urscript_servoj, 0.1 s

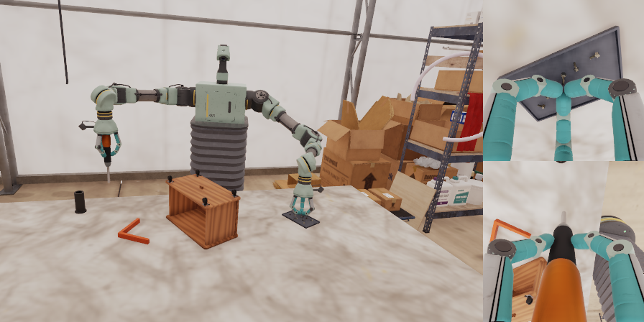R joints 94 55 -88 72 -129 117 -5, 552 -447 265, 0 1 -100, -95 31 0, 22, tips 0 -21 144, 17 9 144, -16 8 144. L joints 47 51 -56 78 -145 93 40, 534 415 20, 11 1 -99, 68 73 8, 4, tips 0 10 133, 9 -5 132, -8 -5 132. Torso joints 393. Base. Camera 1886 92 705, -95 2 -31, 0 100 6
servoj([1.6472, 0.9614, -1.5394, 1.2548, -2.2457, 2.0470, -0.0794]) # right
rq_move(215) # right
set_thumb([0.000, -0.021, 0.144]) # right
set_index([0.017, 0.009, 0.144]) # right
set_middle([-0.016, 0.008, 0.144]) # right
servoj([0.8288, 0.8871, -0.9767, 1.3574, -2.5303, 1.6161, 0.7020]) # left
rq_move(248) # left
set_thumb([0.000, 0.010, 0.133]) # left
set_index([0.009, -0.005, 0.132]) # left
set_middle([-0.008, -0.005, 0.132]) # left
set_torso([0.393])
set_base([0.000, 0.000, 0.0000])

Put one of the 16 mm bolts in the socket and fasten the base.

servoj([1.6494, 0.9612, -1.5399, 1.2550, -2.2464, 2.0490, -0.0802]) # right
rq_move(242) # right
set_thumb([0.001, 0.003, 0.130]) # right
set_index([-0.016, -0.012, 0.115]) # right
set_middle([0.014, -0.010, 0.119]) # right
servoj([0.8587, 0.8512, -0.9749, 1.2182, -2.4317, 1.6371, 0.5625]) # left
rq_move(247) # left
set_index([0.009, -0.005, 0.133]) # left
set_base([0.000, 0.000, -0.0002])
